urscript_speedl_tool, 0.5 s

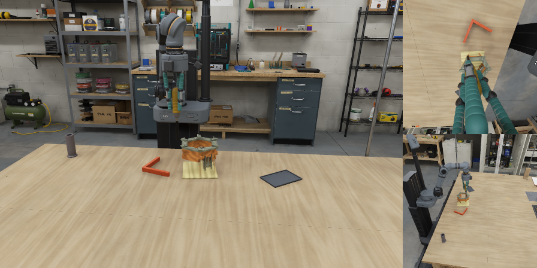R -99 291 1161, 0 100 0, -68 0 73, 32. Base. Camera 595, 0 33 94, 100 0 0

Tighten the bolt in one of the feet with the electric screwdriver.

speedl(in_tool([-0.031, -0.029, 0.012, -0.01, 0.01, 0.00]), a=5)
rq_move(215)
set_base([0.000, 0.000, 0.000])
